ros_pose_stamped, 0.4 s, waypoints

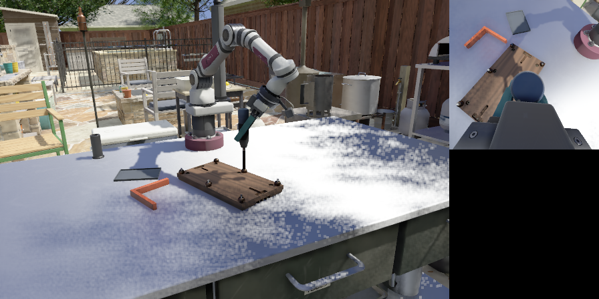R 414 -24 151, -38 -43 -82, -74 67 0, 34. Camera 1343 -471 444, -88 37 -31, 40 92 -3
pose: {position: {x: 0.4145, y: -0.0244, z: 0.1507}, orientation: {x: 0.388, y: -0.871, z: 0.124, w: 0.274}}
gripper: {position: 0.0340}

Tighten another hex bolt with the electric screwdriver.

pose: {position: {x: 0.4147, y: -0.0248, z: 0.1523}, orientation: {x: 0.388, y: -0.871, z: 0.124, w: 0.275}}
gripper: {position: 0.0000}
